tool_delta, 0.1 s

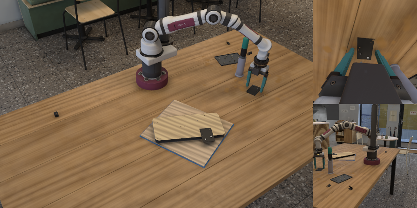R 495 1025 1318, 0 100 0, -77 0 63, 66. Camera 1045, 0 65 76, 100 0 0

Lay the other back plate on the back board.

R499500507500500500500
